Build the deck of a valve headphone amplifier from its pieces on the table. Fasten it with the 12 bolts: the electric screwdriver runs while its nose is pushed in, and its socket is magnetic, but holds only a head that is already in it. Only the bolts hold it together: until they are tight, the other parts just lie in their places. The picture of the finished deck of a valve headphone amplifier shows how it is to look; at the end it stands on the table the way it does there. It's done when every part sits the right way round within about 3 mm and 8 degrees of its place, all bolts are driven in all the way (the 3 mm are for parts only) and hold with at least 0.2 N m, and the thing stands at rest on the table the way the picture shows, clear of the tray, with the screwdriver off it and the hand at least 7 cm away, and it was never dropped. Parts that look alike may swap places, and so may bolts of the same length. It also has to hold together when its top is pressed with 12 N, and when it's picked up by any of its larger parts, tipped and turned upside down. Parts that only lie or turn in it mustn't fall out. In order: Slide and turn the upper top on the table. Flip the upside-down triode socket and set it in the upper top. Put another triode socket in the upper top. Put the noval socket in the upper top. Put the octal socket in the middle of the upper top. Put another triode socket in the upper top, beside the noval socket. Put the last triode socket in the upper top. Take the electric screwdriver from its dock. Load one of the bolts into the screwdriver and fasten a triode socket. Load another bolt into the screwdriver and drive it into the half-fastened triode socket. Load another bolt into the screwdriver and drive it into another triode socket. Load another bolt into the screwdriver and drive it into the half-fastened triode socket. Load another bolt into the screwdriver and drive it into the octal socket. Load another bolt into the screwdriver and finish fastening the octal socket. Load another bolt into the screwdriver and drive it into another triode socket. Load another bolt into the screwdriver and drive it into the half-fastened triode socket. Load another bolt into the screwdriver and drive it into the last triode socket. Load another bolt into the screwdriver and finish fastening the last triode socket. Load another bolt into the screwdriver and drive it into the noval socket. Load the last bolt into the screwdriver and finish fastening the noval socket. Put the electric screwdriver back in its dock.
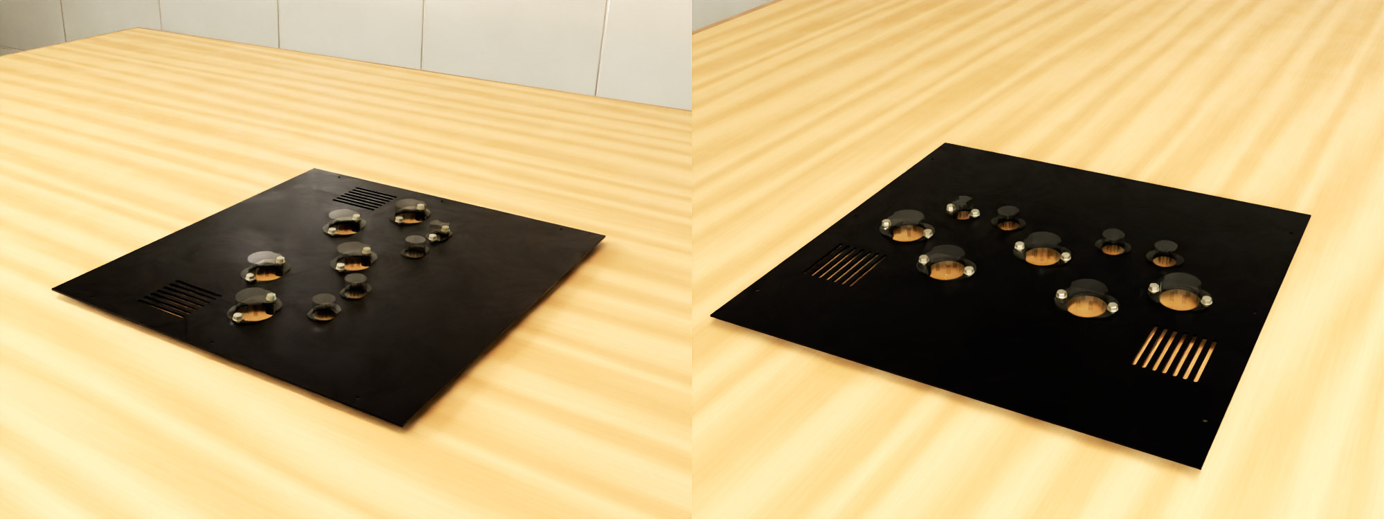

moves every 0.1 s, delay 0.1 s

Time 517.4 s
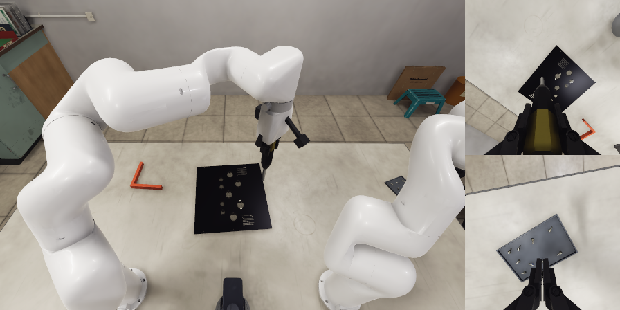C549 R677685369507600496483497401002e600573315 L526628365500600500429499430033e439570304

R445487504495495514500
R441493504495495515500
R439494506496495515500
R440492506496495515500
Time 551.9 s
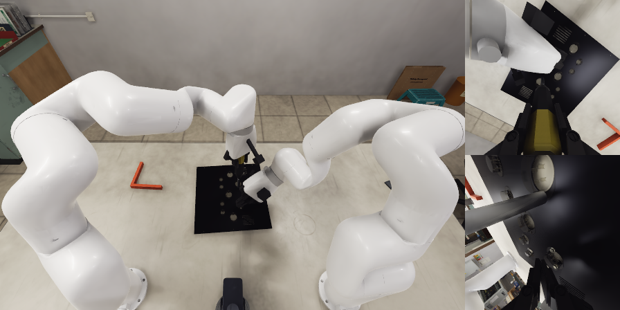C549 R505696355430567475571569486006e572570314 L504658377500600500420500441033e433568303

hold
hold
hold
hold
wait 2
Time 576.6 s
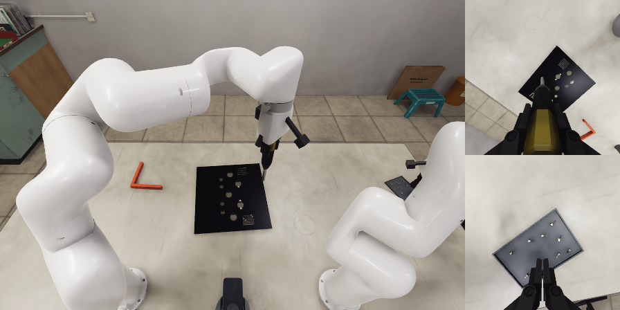C549 R682690373485599502527502596002e613580318 L526628365500600500429500430033e439570304

R460477503490523510500 L500498501
R450487504489524510500
R442494504488524510500
R443494503487524509500
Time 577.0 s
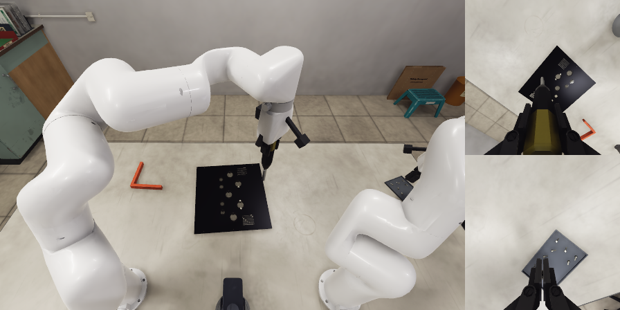C549 R667680374472596497554519582002e608576316 L526628365500600500429500430033e439570304

R443493501487524509500
R443493501486524509500
R448493501485523508500
R451495502484522508500
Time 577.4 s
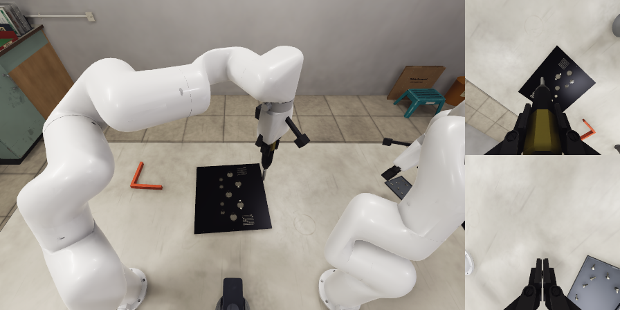C549 R644677375459591491574539554002e601573313 L526628365500600500429500430033e439570304

R447496502483521508500
R443496502483521507500
R441495502482521506500
R443496501481520506500
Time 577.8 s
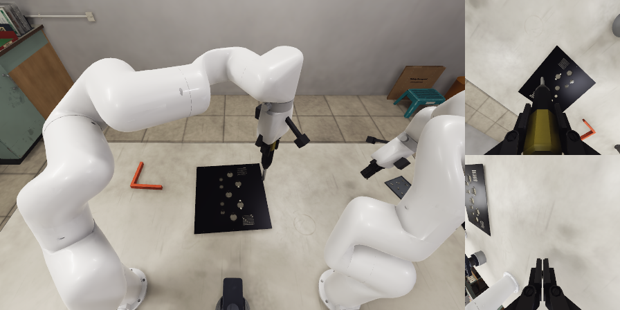C549 R623675376447583485581555519002e597571312 L526628365500600500429500430033e439570304

R446498500481519506500
R448500499481519506500
R447501500480518505500
R446501502479518505500
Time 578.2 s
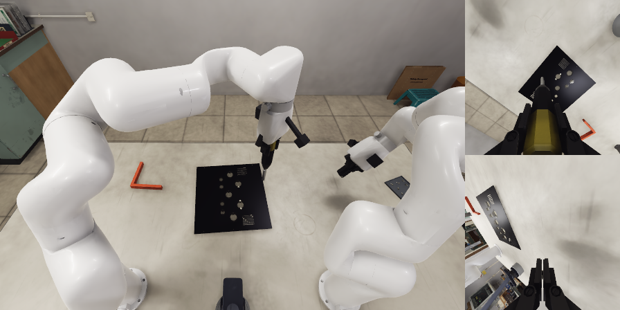C549 R600674375436574480577561480002e593570312 L526628365500600500429500430033e439570304

R443502503477517505500
R445505502477516504500
R445503504477516504500
R445501504477515503500
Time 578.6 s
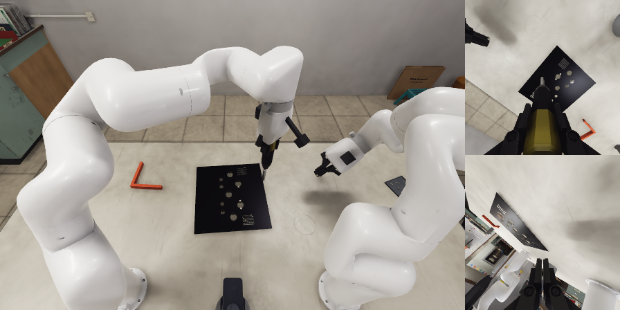C549 R577675376426563475564553444002e590571315 L526628365500600500429500430033e439570304

R447502503476514503500
R446504501475513503500
R449505501475513503500
R448504501476512503500
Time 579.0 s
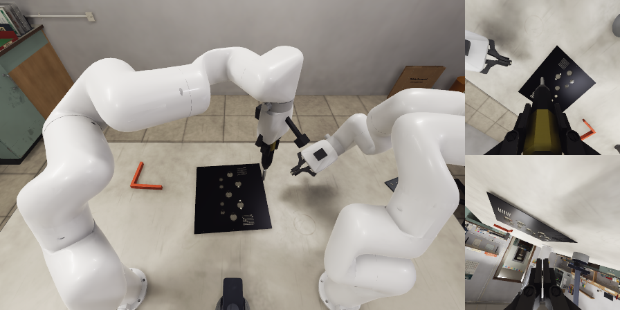C549 R555676377419550471549531418002e587573319 L526628365500600500429500430033e439570304

R451503498478510502500
R458501495481508501500
R469500493488505501500
R477499493
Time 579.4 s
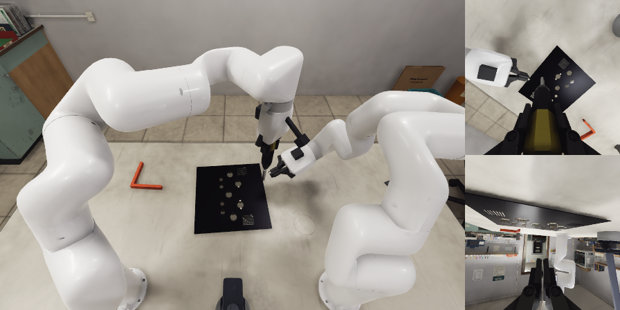C549 R535677377413539468536504407002e583575324 L526628365500600500429500430033e439570304

R488499496
R496499498
hold
hold
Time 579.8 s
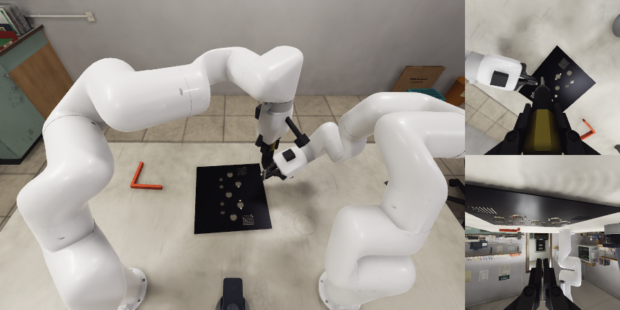C549 R529677375413537468534500406002e582575323 L526628365500600500429500430033e439570304

hold
hold
R500500500
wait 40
R500500499
R500499494 L500499499500503500500
R500498487 L499499499500506500500
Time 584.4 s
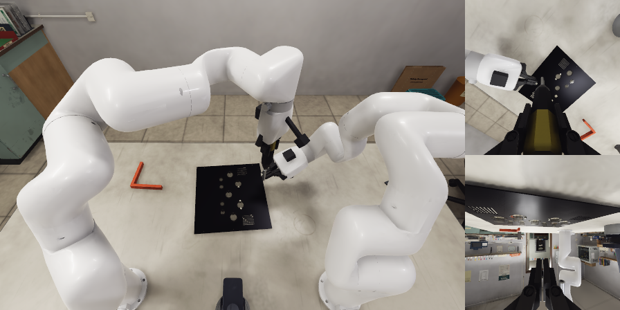C549 R529677375413537468534500406002e582575323 L526628365500600500429500430033e439570304

R501497483 L499499500500508500500
R501497483 L499499501500508500500
R501498488 L500499500500505500500
R500498492
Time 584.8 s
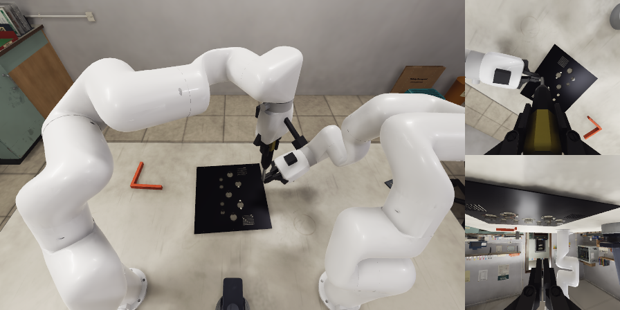C549 R529676369412537469534500406002e582572319 L526628365500600500422500437033e439570304

R500498496
hold
hold
hold
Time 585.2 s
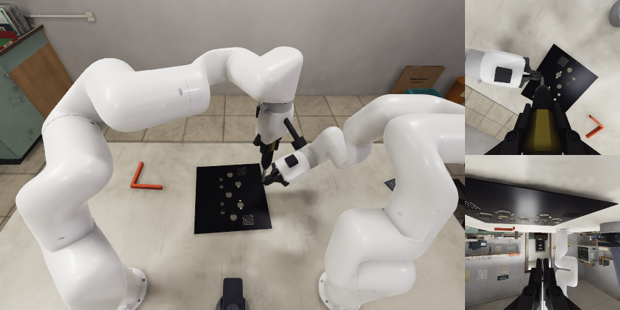C549 R529675366413537468534500406002e582571317 L526628365500600500421500438033e439570304

hold
hold
hold
hold
hold
hold
hold
hold
hold
hold
hold
hold
hold
hold
R500500499
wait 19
R500497500
R500496500
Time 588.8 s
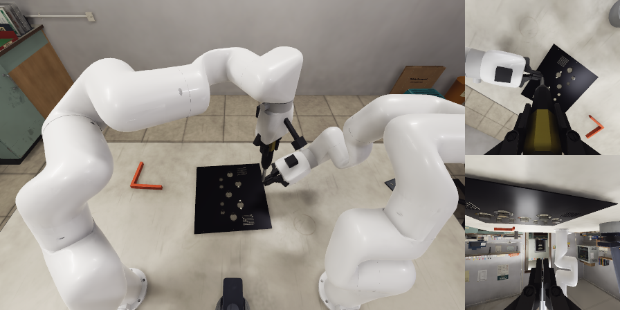C549 R529675366413537468534500406002e582571317 L526628365500600500421500438033e439570304

hold
hold
hold
R500500500
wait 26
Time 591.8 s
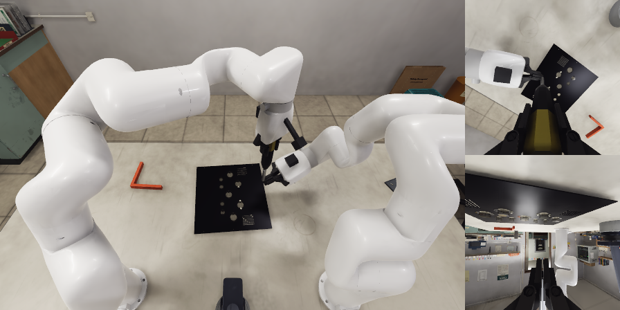C549 R529674366413537468534500406002e582571316 L526628365500600500421500438033e439570304

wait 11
R500500500500500500514
hold
hold
R504502501
R509504502500500500489 L500499501
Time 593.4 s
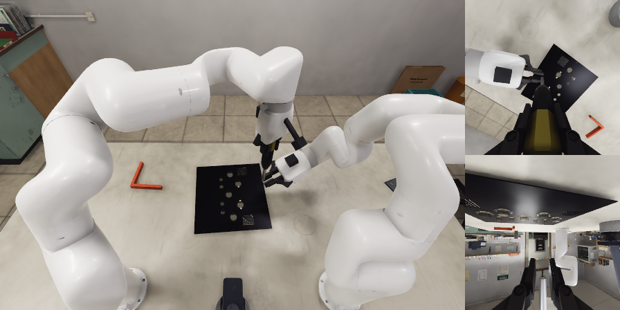C549 R529674366413537468534500406020e582571316 L526628365500600500421500438033e439570304

R511504503503499500500 L497500503
R507502501508496500500 L493503507
R498504496516493500500 L485508513
R489508490522490500500 L479513517
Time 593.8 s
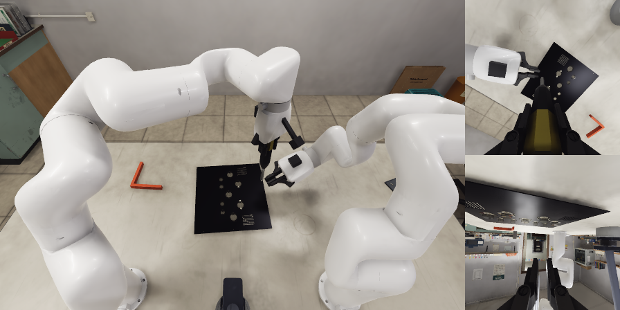C549 R533676367414539468537508407007e582571317 L524629367500600500421500438033e439569304

R481511484526487501500 L475516519
R480513484528486501500 L474518520
R479515485528485501500 L475519520
R477514487527484501500 L477519520
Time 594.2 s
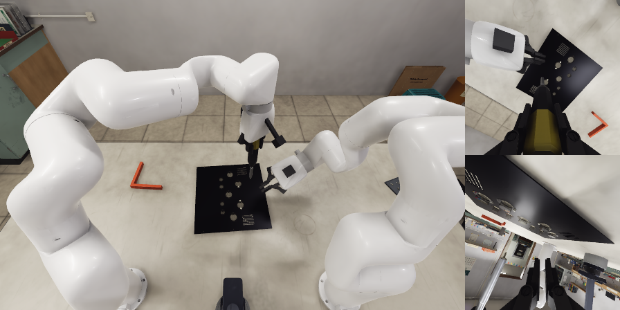C549 R526681361418549469552540425007e580569312 L514637375500600500421500438033e435568304

R474513489527483501500 L481518518
R471512491527483500500 L485518517
R469513490525484499500 L489517515
R468513489524485498500 L488517515
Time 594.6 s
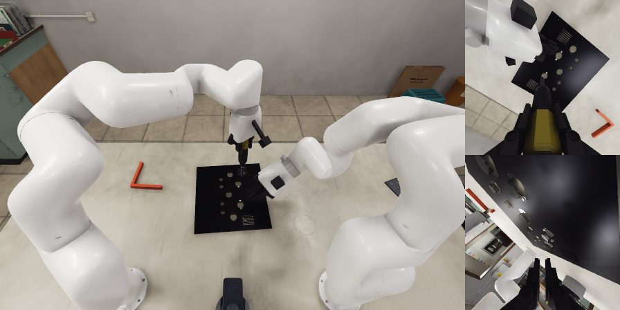C549 R515686357425559471566563459007e576568309 L507644382500600500421500438033e434568305

R476514491518489498500 L490516510
R485514494512493499500 L495514505
R494514498505497499500 L499512502
R497510499502499500500 L499509501
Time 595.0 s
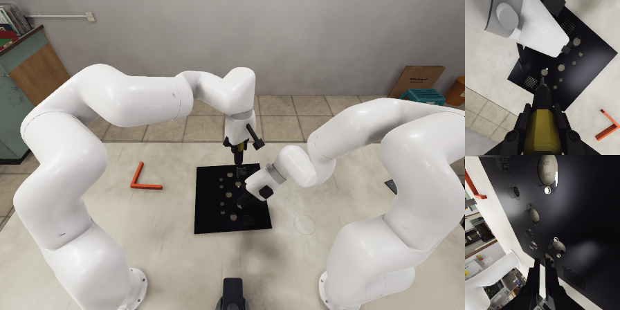C549 R506692354430567474571569484007e572568309 L504651386500600500421500438033e434569307

R500506501 L500507500
R500504500 L500505500
R500503500 L500504500
R500504500 L500504500
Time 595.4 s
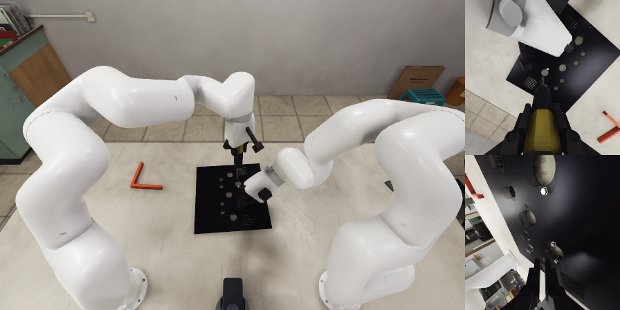C549 R506694354430567475571569485007e571569311 L504655386500600500421500438033e435570308

R499505500
R499506500
R498507500 L500498500
R498507500
